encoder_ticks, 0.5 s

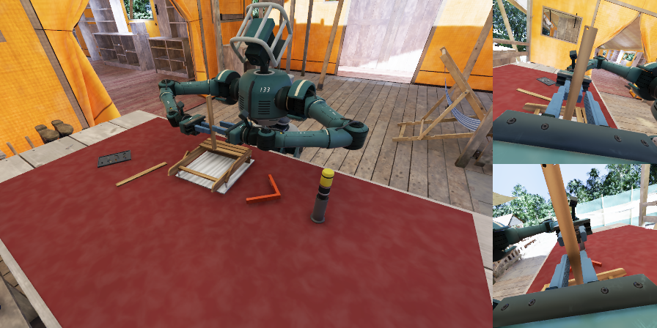R joints 93 53 -102 112 13 32 -108, 420 -13 207, -1 100 0, 100 1 0, 21. L joints 84 57 -86 113 -5 35 -89, 421 36 234, 0 -100 0, -100 0 0, 36. Torso joints 238. Base. Camera 996 572 598, -67 -48 -57, -57 82 -2
3108,2650,885,3323,2196,2416,821,21,3001,2702,1074,3332,1997,2445,1038,36,238,0,0,2048

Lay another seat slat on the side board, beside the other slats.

3097,2645,894,3321,2200,2412,813,14,3000,2701,1074,3332,1997,2446,1038,36,238,0,0,2048
